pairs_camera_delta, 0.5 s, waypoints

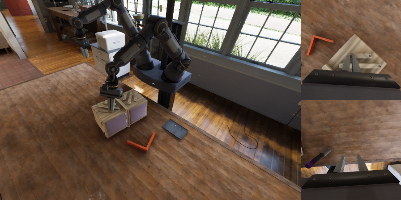R -493 -338 1021, -4 76 65, -76 -45 47, 36. L -222 47 756, -12 93 33, -98 -17 12, 6. Base. Camera 725, 5 -76 -65

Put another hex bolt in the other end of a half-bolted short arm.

R: position x=+0 y=+0 z=+0 | L: position x=+0 y=+3 z=+2 grip=-6 | base forward=+0 left=+0 turn_left=+0.0
